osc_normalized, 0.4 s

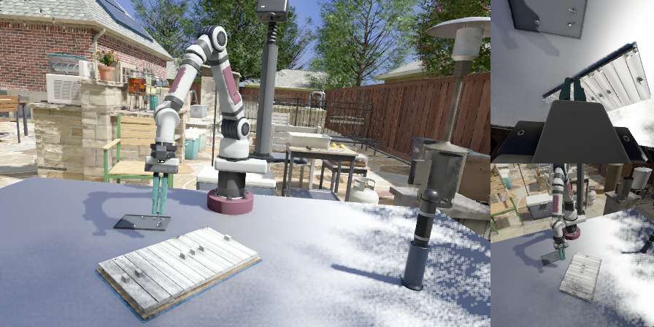R 311 -172 91, 21 -1 -98, -12 99 -4, 6. Camera 1064 57 396, -98 -1 -21, -3 100 7

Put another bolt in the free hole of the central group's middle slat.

[0.120, 0.125, -0.070, -0.108, 0.384, -0.005, 1.00]
